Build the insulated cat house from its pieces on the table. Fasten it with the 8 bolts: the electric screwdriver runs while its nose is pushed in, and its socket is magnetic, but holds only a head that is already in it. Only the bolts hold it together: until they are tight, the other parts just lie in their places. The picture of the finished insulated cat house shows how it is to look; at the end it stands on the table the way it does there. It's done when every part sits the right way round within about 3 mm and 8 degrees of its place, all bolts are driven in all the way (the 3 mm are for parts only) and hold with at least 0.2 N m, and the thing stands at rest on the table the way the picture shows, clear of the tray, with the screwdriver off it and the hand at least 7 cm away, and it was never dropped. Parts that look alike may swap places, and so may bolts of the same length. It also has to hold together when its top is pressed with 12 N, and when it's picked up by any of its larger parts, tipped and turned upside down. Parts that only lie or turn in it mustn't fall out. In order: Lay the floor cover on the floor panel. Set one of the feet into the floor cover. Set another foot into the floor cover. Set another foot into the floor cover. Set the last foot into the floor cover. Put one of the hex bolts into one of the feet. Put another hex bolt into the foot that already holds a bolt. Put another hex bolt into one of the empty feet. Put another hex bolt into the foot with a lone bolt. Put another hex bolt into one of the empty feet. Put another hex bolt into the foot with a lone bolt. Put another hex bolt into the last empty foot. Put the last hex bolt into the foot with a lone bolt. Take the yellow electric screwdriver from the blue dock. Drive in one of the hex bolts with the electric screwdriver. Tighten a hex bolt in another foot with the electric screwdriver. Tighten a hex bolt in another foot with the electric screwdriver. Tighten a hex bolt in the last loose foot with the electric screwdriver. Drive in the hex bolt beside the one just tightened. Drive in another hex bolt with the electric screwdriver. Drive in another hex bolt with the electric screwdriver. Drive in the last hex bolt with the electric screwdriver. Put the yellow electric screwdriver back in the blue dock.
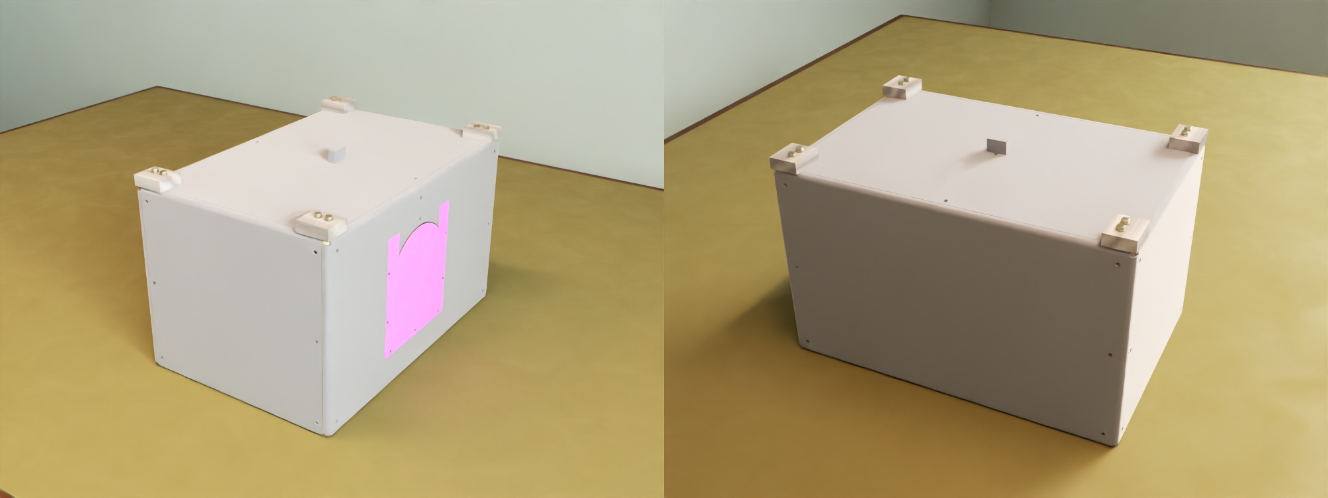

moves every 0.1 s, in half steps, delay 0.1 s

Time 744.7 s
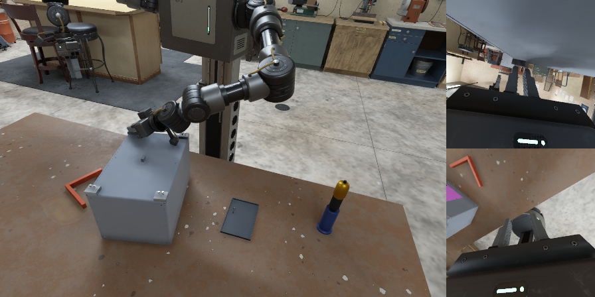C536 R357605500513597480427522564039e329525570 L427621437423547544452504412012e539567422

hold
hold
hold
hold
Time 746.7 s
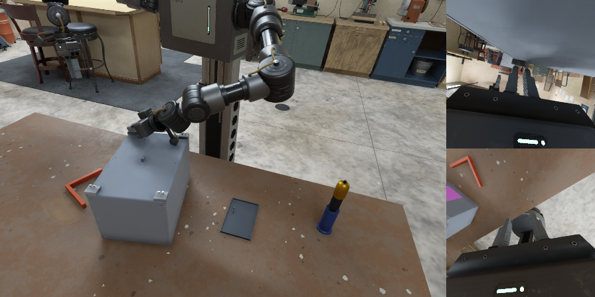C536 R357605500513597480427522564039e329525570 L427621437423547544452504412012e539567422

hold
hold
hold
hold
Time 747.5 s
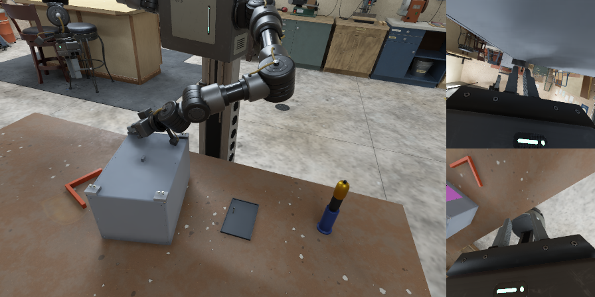C536 R357605500513597480427522564039e329525570 L427621437423547544452504412012e539567422

hold
hold
hold
hold
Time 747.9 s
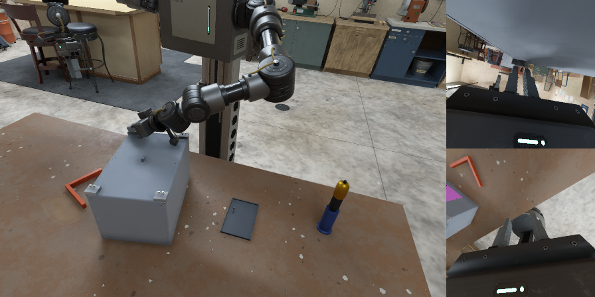C536 R357605500513597480427522564039e329525570 L427621437423547544452504412012e539567422

hold
hold
hold
hold
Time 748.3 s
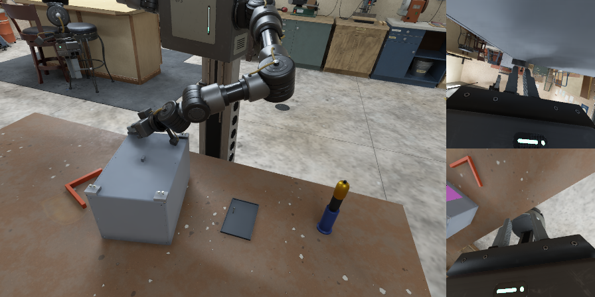C536 R357605500513597480427522564039e329525570 L427621437423547544452504412012e539567422

hold
hold
hold
hold
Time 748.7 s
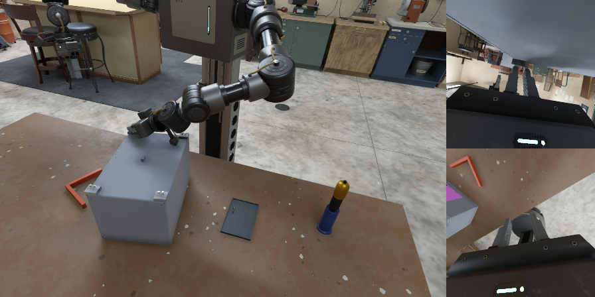C536 R357605500513597480427522564039e329525570 L427621437423547544452504412012e539567422

hold
hold
hold
hold
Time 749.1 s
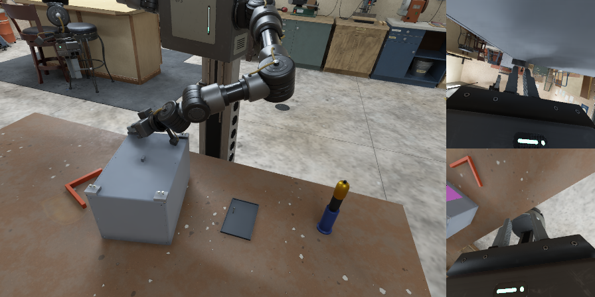C536 R357605500513597480427522564039e329525570 L427621437423547544452504412012e539567422

hold
hold
hold
hold
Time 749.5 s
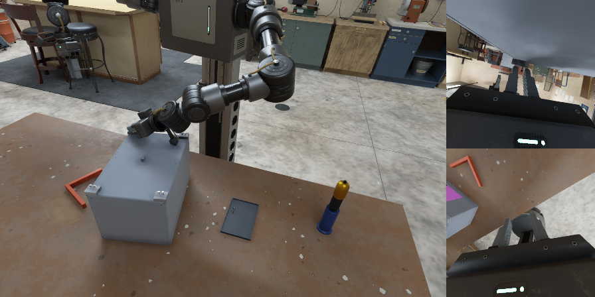C536 R357605500513597480427522564039e329525570 L427621437423547544452504412012e539567422

hold
hold
hold
hold
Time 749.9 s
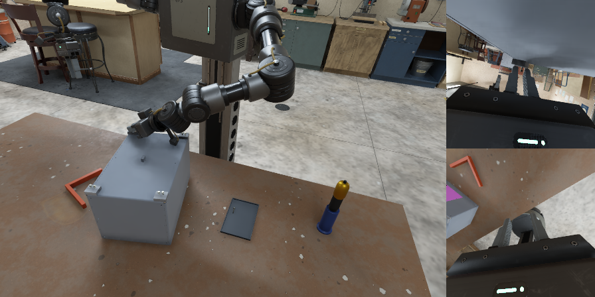C536 R357605500513597480427522564039e329525570 L427621437423547544452504412012e539567422

hold
hold
hold
hold
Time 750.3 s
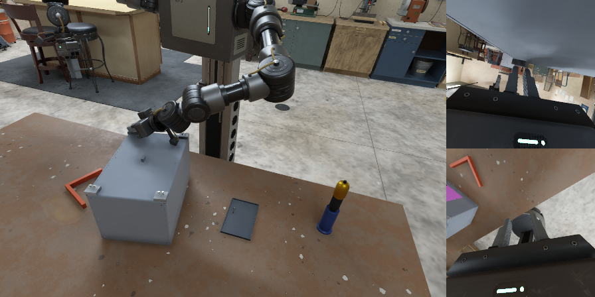C536 R357605500513597480427522564039e329525570 L427621437423547544452504412012e539567422

hold
hold
hold
hold
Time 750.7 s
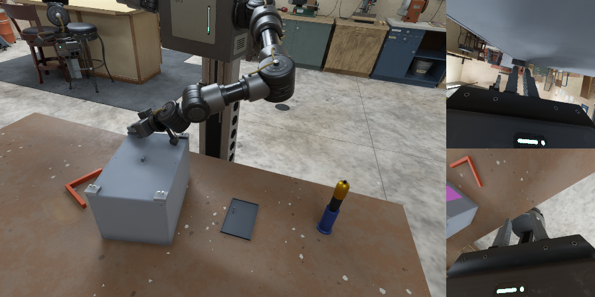C536 R357605500513597480427522564039e329525570 L427621437423547544452504412012e539567422

hold
hold
hold
hold
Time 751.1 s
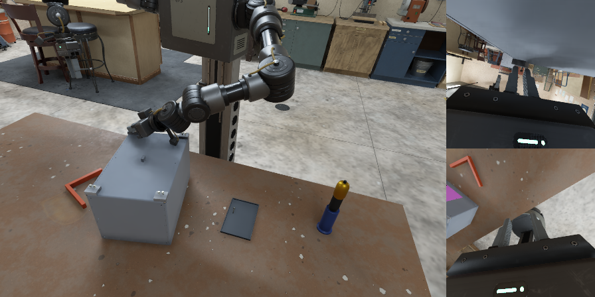C536 R357605500513597480427522564039e329525570 L427621437423547544452504412012e539567422

hold
hold
hold
hold
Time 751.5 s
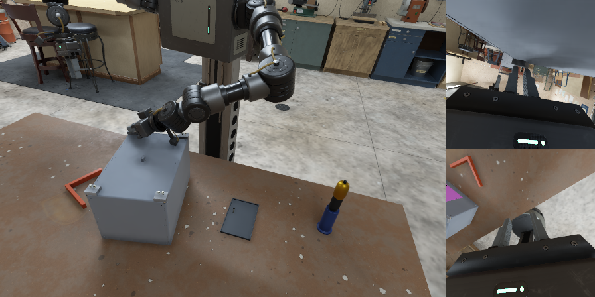C536 R357605500513597480427522564039e329525570 L427621437423547544452504412012e539567422

hold
hold
hold
hold
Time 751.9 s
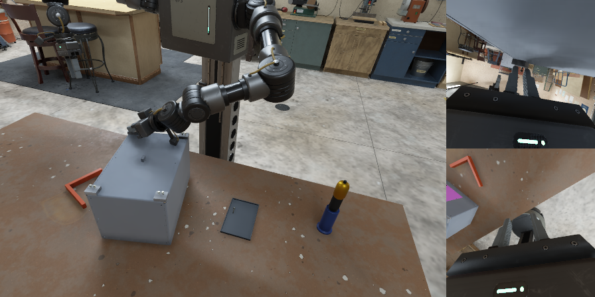C536 R357605500513597480427522564039e329525570 L427621437423547544452504412012e539567422

hold
hold
hold
hold
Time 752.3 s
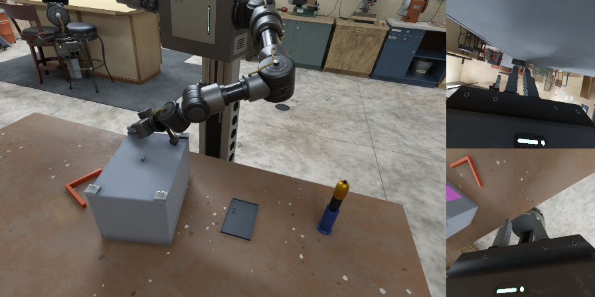C536 R357605500513597480427522564039e329525570 L427621437423547544452504412012e539567422

hold
hold
hold
hold
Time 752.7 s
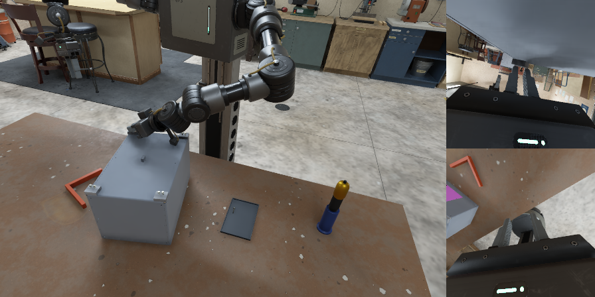C536 R357605500513597480427522564039e329525570 L427621437423547544452504412012e539567422

hold
hold
hold
hold
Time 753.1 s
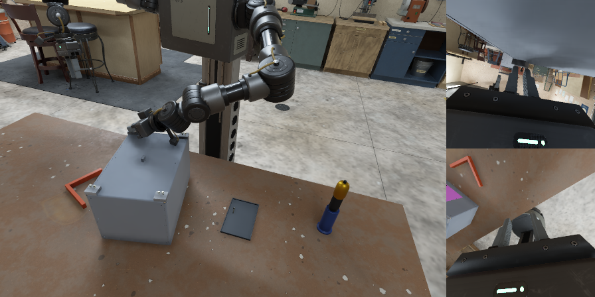C536 R357605500513597480427522564039e329525570 L427621437423547544452504412012e539567422

hold
hold
hold
hold
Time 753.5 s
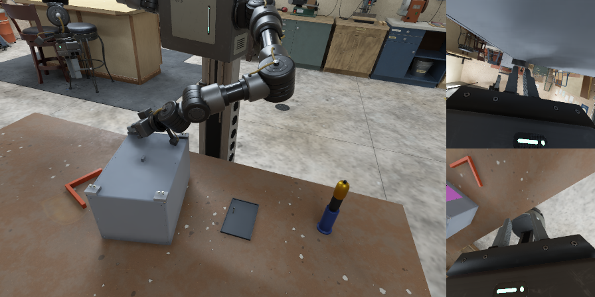C536 R357605500513597480427522564039e329525570 L427621437423547544452504412012e539567422

hold
hold
hold
hold
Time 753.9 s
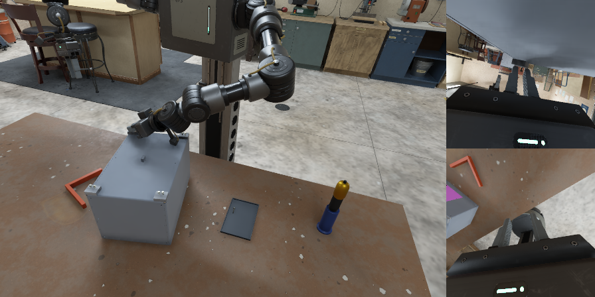C536 R357605500513597480427522564039e329525570 L427621437423547544452504412012e539567422

hold
hold
hold
L501498498
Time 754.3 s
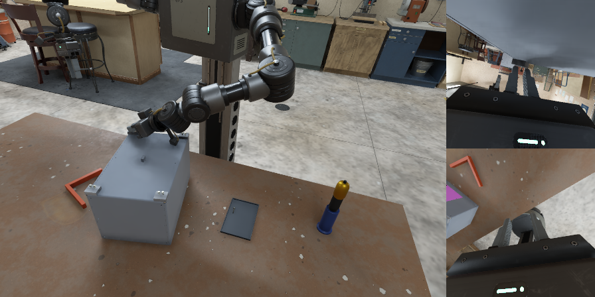C536 R357605500513597480427522564039e329525570 L427621437423547544452504412012e539567422

L504496498
L508490496
L516482493501500498500
L526478488505496494500
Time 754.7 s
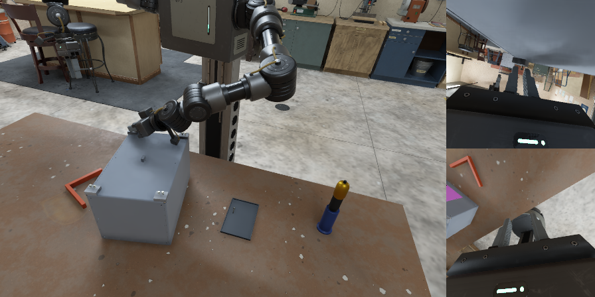C536 R357605500513597480427522564039e329525570 L428619436424547544452505412012e541566421

L537476481513488485500
L548478477523476475500
L557482472534466466500e545468499
L561490470540456458500
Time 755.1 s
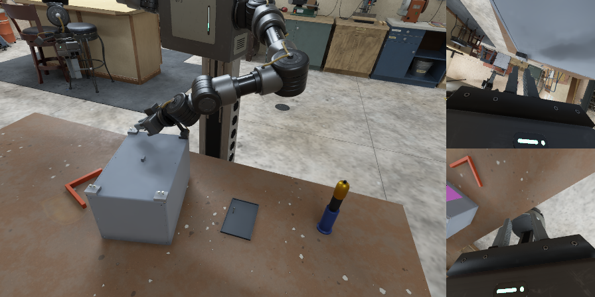C536 R357605500513597480427523564039e329525570 L438615431425553540469525408012e549560421

L564496470546448455500
L564502470547442453500
L565500468546440455500
L567500470544436456500
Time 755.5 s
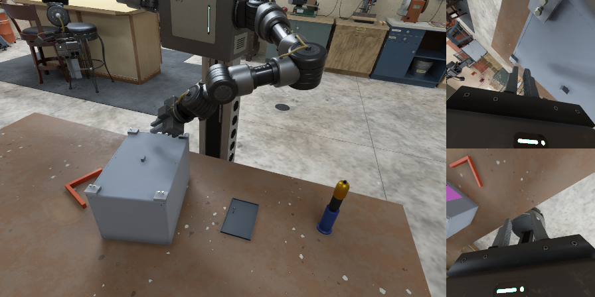C536 R357605500513597480427522564039e329525570 L451615425430565530518557420012e559556422

L565500468545434459500
L564500470542432462500
L564500470539428465500
L564506470538426467500
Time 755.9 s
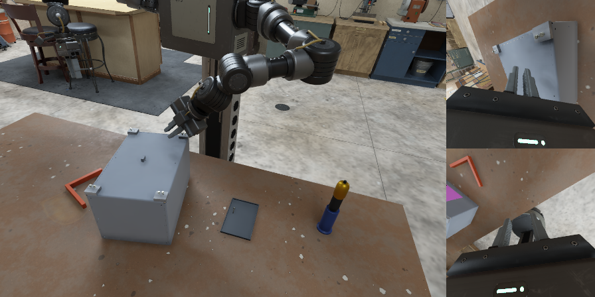C536 R357605500513597480427523564039e329525570 L465615418437576519566564461012e567553424

L561512470537424471500e531486510
L557522472535422474500
L553532474533420476500
L550542477531420479500
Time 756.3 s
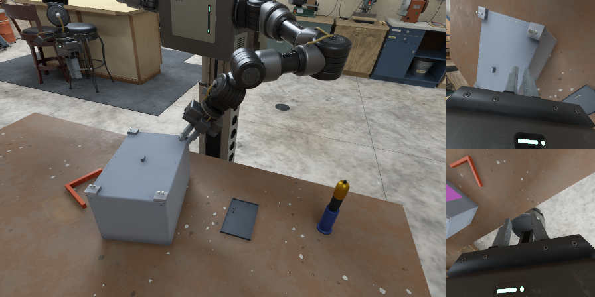C536 R358605500513597480427523564039e329525570 L477619413445584506583553519012e573552426

L548548477528416482500
L546552479526416485500
L546552479525414489500
L546554479522414492500e514516509
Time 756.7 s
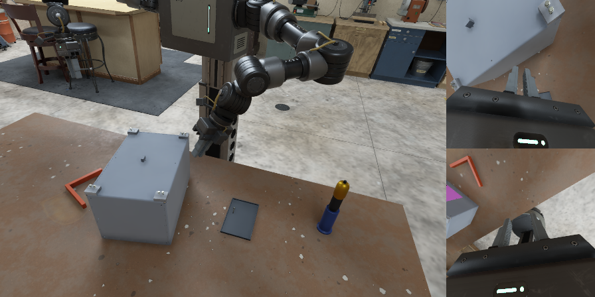C536 R357605500513597480427522564039e329525570 L487629408455589493559535573012e576556428

L545554480518414494500
L545552480517412498500
L544552479514412502500
L545554477512412505500
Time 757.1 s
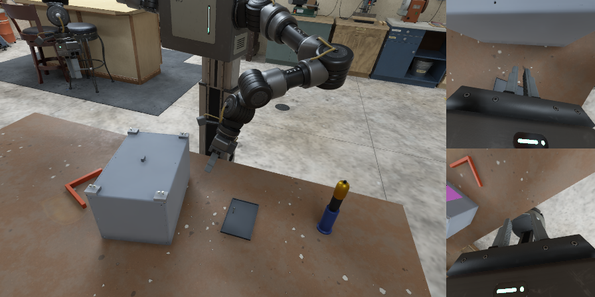C536 R357605500513597480427522564039e329525570 L496641403465591479504524597012e578560430

L545552480509412508500
L546552479507412511500
L546552479505410512500e507526511
L545552477503412518500
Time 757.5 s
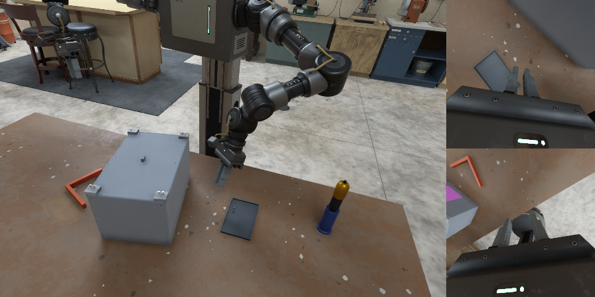C536 R358605500513597480427522564039e329525570 L505652399476591466444516582012e580567433

L544550479501414521500
L541548482499422520500
L534540484497434519500
L527532489494448516500
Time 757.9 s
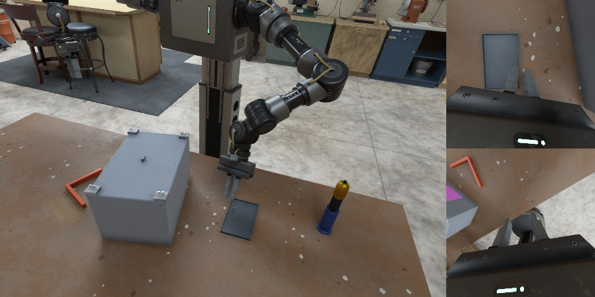C536 R358605500513597480427522564039e329525570 L514661395486588455408505539012e581573437

L518520491495464512500
L509512495498480506500
hold
hold
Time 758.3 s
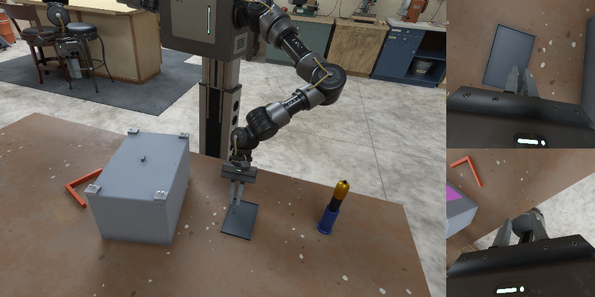C536 R357605500513597480427522564039e329525570 L516665394489587451402500522012e582576438

hold
hold
hold
hold
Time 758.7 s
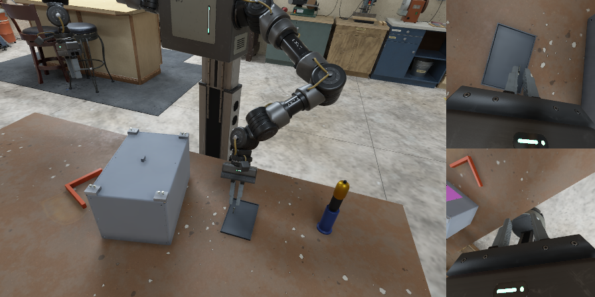C536 R357605500513597480427522564039e329525570 L516665394489587451403501522012e582576438

hold
hold
hold
hold
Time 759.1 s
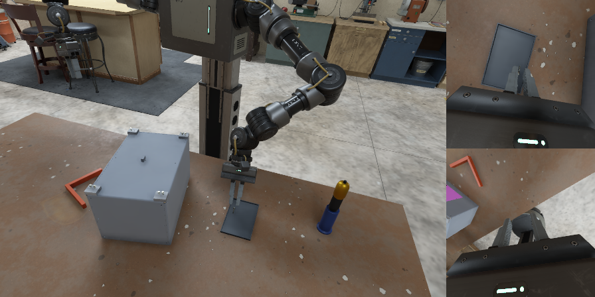C536 R357605500513597480427522564039e329525570 L516665394489587451403501523012e582576438

hold
hold
hold
hold
